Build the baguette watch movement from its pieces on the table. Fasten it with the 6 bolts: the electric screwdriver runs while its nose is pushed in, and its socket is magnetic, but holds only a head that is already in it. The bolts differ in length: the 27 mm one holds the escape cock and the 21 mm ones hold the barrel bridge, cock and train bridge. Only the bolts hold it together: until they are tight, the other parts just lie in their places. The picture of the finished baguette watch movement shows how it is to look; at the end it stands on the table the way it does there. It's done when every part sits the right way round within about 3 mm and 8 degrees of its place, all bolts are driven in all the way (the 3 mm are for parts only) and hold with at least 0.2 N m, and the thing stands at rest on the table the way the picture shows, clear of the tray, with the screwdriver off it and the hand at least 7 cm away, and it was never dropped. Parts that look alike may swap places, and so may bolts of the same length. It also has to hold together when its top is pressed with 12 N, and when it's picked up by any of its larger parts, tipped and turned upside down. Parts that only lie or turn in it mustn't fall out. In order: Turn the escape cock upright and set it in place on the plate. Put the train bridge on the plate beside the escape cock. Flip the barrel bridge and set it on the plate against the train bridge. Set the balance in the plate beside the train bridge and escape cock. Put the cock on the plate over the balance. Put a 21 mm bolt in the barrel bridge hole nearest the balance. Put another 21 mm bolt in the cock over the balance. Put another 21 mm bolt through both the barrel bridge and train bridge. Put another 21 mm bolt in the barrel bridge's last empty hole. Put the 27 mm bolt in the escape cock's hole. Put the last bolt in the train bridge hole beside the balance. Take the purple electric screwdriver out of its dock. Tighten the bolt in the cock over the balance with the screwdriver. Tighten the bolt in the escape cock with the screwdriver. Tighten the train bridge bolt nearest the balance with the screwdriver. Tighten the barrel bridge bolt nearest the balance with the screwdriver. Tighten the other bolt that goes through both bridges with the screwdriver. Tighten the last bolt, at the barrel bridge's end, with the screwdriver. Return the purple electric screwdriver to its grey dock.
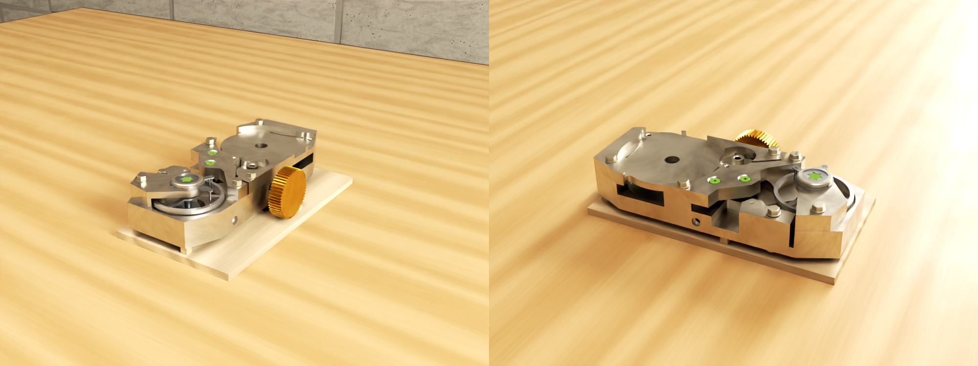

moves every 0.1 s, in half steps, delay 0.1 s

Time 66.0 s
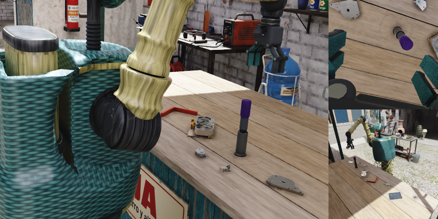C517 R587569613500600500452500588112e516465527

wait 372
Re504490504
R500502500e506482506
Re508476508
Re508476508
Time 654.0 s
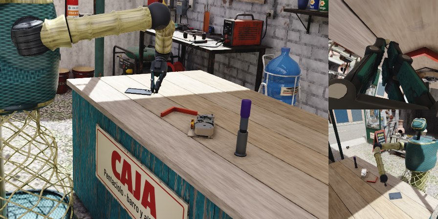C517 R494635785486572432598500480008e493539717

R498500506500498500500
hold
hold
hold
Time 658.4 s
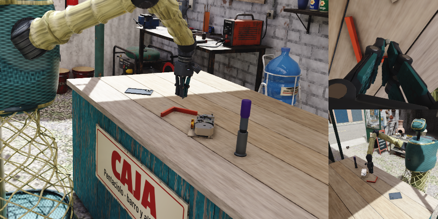C517 R526626732497600505420500440008e480511635

R517498470490536494500e494478508
R517500470490536494500
R517500468488538496500
R517500470488538496500
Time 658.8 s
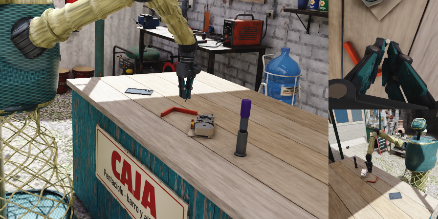C517 R530626725501600498407500463008e479506637

R517498470488536496500e496486514
R517500468490536498500
R517500468490536498500
R517498470488536498500
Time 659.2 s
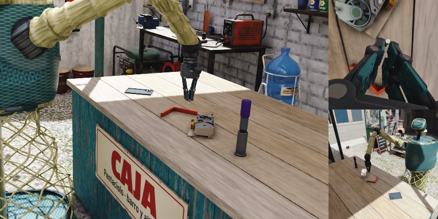C517 R534626718501599490400500490008e478503639

R515498472488536500500
R515500470488536500500e504496516
R515500468488536500500
R517500468488536502500
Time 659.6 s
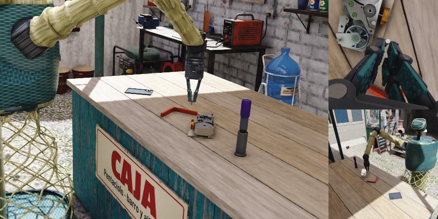C517 R538626712497598481402501517008e478501643

R515498470490536504500
R515498470490536504500
R517500468490536504500e506508510
R515500470490536504500
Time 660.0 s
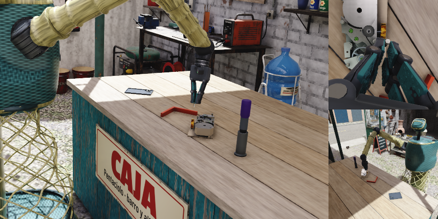C517 R541626705489596476410500543008e479501647

R515500470490536504500
R515498470490538506500
R515500470492538506500e512518504
R515500468492536508500
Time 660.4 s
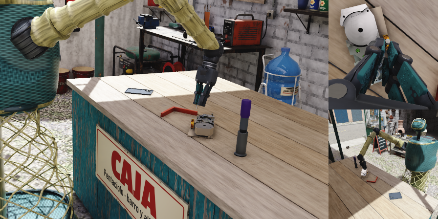C517 R545625698478594474425501567008e481503649

R515500468492536508500
R517498470492536508500
R517498472494536508500
R515500470494536508500e510526492
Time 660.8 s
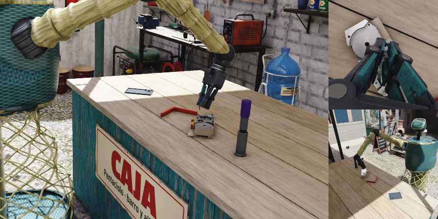C517 R548625691466591477446501584008e483507649

R515502468494536508500
R515504468496536510500
R517502472496536510500
R515504472496536510500
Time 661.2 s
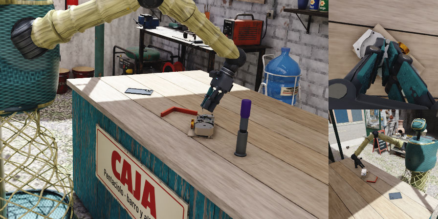C517 R552626684454588485471501596008e485512648

R515506472498538510500
R515508470498538510500
R515510470500536510500e510538478
R515512472500536510500
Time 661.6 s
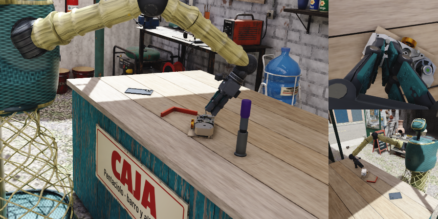C517 R556627678445584498498501600008e488519646

R515516472500536510500
R515526472502536510500
R514538474502534510500
R510544482502524506500
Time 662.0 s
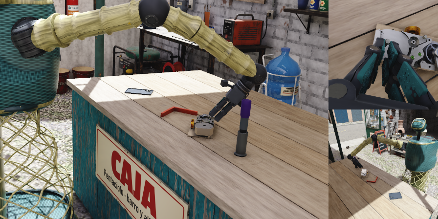C517 R559632672440579514525501597008e489528642

R504540492
R500524500
hold
hold
